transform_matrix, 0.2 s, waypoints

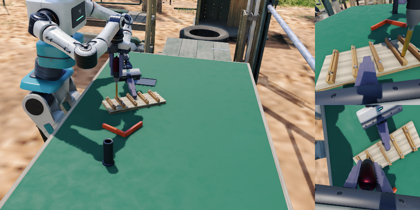R 364 -115 924, 0 0 -100, 99 -11 0, 33. L 450 -71 791, 41 -79 -45, -89 -45 0, 0. Base. Camera 729 -1654 1598, -9 88 -47, 99 13 6
right matrix: 0.112 0.994 0.004 0.364 0.994 -0.112 0.001 -0.115 0.001 0.004 -1.000 0.924; gripper: 0.033
left matrix: 0.202 -0.891 0.407 0.450 -0.404 -0.454 -0.794 -0.071 0.892 -0.004 -0.452 0.791; gripper: 0.000
base: 0.000 0.000 0.000

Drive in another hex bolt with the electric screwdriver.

right matrix: 0.111 0.994 0.003 0.363 0.994 -0.111 0.004 -0.115 0.004 0.002 -1.000 0.921; gripper: 0.000
left matrix: 0.217 -0.890 0.401 0.449 -0.419 -0.456 -0.785 -0.070 0.882 0.002 -0.472 0.781
